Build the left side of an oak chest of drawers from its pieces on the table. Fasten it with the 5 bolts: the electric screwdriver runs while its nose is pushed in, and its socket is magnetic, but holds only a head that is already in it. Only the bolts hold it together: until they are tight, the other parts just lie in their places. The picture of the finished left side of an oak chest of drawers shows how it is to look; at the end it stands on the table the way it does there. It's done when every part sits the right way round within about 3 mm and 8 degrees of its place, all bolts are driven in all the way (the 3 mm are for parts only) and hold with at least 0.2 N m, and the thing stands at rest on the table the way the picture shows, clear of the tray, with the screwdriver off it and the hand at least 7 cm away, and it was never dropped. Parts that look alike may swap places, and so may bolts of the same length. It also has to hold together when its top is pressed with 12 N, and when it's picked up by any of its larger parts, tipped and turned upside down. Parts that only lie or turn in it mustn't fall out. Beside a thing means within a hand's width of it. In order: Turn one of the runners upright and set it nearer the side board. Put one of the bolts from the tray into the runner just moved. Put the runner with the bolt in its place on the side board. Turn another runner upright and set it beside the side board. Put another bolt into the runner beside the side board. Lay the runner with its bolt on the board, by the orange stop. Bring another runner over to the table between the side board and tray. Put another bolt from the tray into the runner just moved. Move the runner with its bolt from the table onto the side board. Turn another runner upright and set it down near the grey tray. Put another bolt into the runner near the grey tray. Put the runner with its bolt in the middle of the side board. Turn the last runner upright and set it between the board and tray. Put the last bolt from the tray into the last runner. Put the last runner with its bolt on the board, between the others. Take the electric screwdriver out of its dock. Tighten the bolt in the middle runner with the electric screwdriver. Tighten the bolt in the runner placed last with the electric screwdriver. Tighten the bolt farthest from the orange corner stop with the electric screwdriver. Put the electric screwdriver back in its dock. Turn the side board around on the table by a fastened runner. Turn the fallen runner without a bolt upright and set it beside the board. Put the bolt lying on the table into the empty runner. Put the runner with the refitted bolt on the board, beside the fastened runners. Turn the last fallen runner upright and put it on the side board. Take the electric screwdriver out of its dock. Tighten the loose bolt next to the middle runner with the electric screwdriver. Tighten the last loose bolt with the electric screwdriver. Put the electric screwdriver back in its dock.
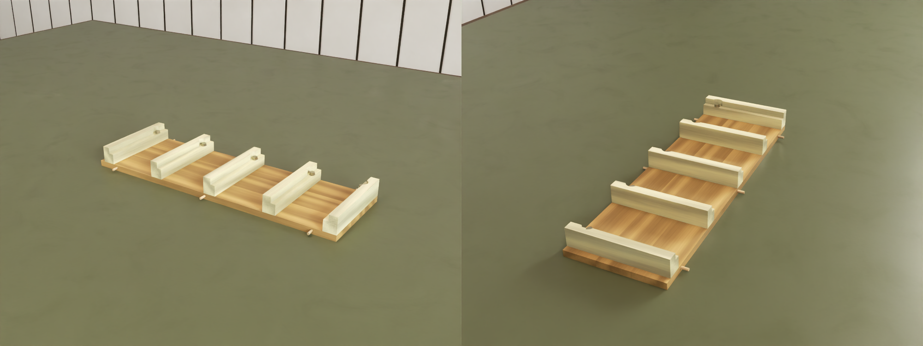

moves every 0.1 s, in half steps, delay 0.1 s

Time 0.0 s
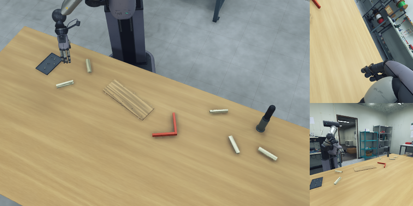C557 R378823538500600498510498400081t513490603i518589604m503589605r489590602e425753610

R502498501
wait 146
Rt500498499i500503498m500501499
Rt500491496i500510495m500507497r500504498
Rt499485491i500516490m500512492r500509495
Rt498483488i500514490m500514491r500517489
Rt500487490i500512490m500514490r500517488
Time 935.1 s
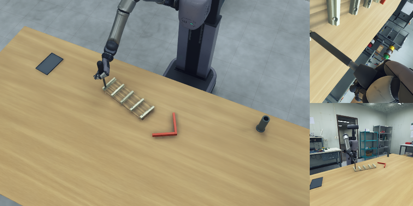C557 R412849519420538454553508415000t512540600i519537603m504531598r491534566e467776599

hold
R504498501
hold
hold
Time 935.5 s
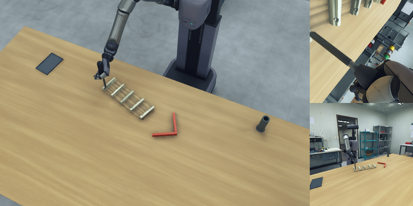C557 R412849519420538454553508415000t512540600i519537603m504531598r491534566e467776599

hold
hold
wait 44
R502494501
R503494500500498500500
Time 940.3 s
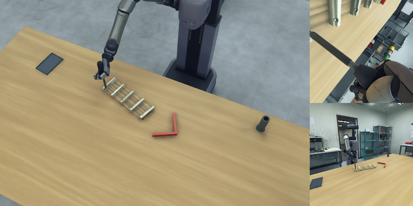C557 R412849519420538454553508415000t512540600i519537603m504531598r491534566e467776599

R503492500500494500500
R507492498500484500500
R509492494500472500500
R509494494500464500500
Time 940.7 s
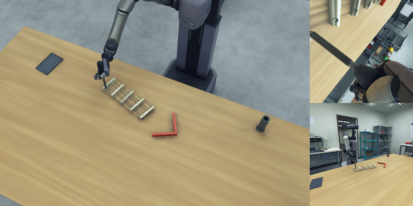C557 R412849518422538450557508418000t512540600i519537603m504531598r491534566e464777601

R509496494500460500500
R507498498500466500500
R507498498e479518514
R506500499
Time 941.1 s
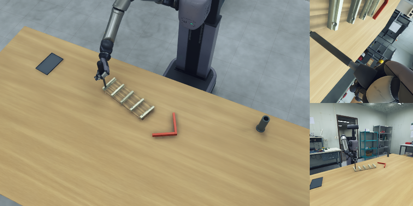C557 R414849516434537435572508431000t512540600i519537603m504531598r491534566e459780605

R504500501501496498500
R504500501
hold
R503500502
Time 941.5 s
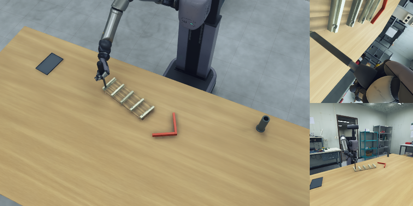C557 R414849516436538433574508433000t512540600i519537603m504531598r491534566e458781606

R503498502
hold
hold
hold
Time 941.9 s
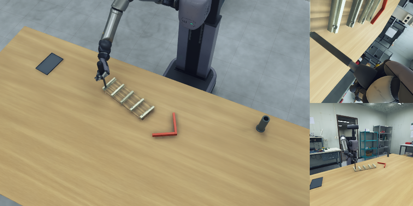C557 R414849516436538433574508433000t512540600i519537603m504531598r491534566e458781606

hold
hold
hold
hold
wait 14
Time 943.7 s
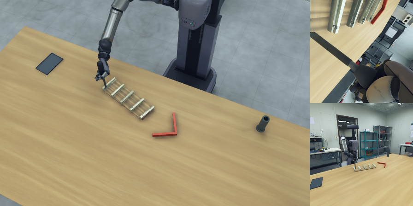C557 R414850516436538433574508433000t512540600i519537603m504531598r491534566e458781606

hold
hold
hold
hold
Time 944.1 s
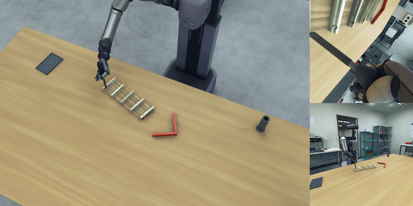C557 R414850516436538433574508433000t512540600i519537603m504531598r491534566e458781606

hold
hold
hold
hold
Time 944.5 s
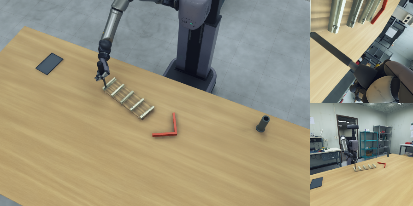C557 R414850516436538433574508433000t512540600i519537603m504531598r491534566e458781606

hold
hold
hold
hold
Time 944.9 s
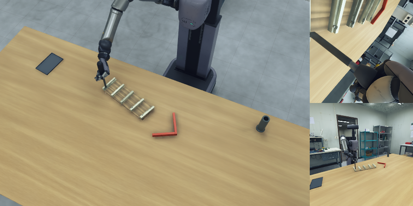C557 R414850516436538433574508433000t512540600i519537603m504531598r491534566e458781606

hold
hold
hold
hold
